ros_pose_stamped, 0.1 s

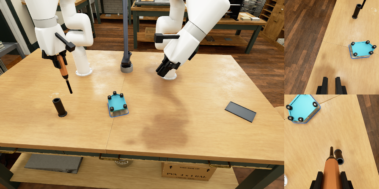R 501 -205 1096, 0 0 -100, 93 -37 0, 27. L 574 239 1120, 15 -56 -82, -97 -26 0, 11. Camera 1093 190 1427, -76 -5 -64, -7 100 1
right_pose: {position: {x: 0.5013, y: -0.2046, z: 1.0963}, orientation: {x: 0.827, y: 0.562, z: -0.001, w: 0.001}}
right_gripper: {position: 0.0268}
left_pose: {position: {x: 0.5735, y: 0.2389, z: 1.1196}, orientation: {x: 0.755, y: -0.582, z: 0.240, w: 0.183}}
left_gripper: {position: 0.0113}

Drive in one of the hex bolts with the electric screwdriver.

right_pose: {position: {x: 0.4977, y: -0.1511, z: 1.0923}, orientation: {x: 0.827, y: 0.562, z: -0.001, w: 0.000}}
right_gripper: {position: 0.0003}
left_pose: {position: {x: 0.5735, y: 0.2390, z: 1.1197}, orientation: {x: 0.755, y: -0.582, z: 0.240, w: 0.183}}
